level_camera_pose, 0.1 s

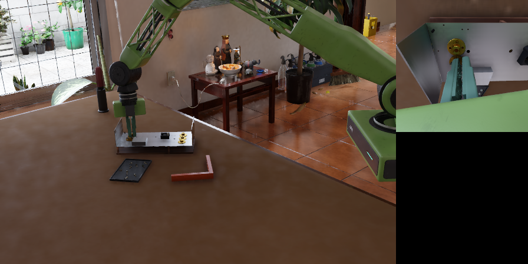R -268 690 1590, 2 99 -13, 98 0 20, 5. Base. Camera 725, -2 39 92, 100 4 0
R433673648502599487598500520005 B500500500

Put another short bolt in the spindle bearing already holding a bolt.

R433673648503599487598500520020
